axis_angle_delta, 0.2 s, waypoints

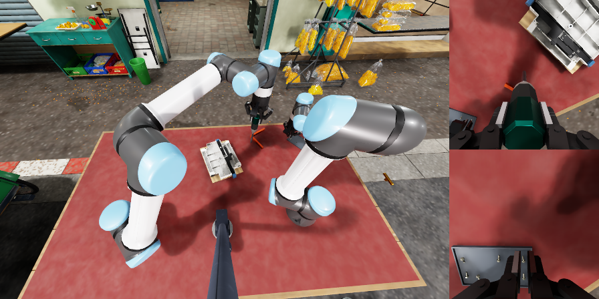R 517 -475 91, 0 -9 -100, 79 61 -5, 8. L 444 -197 319, -3 0 -100, 50 87 -1, 33. Camera -89 -5 852, 56 -4 -83, -6 -100 0

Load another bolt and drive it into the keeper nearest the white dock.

right position: -0.4 -5.1 -0.5; rotation: -0.75 -0.65 -0.14 7.1; gripper: 0.9
left position: 0.0 0.0 0.1; rotation: 0.96 -0.28 -0.06 0.7; gripper: 0.0
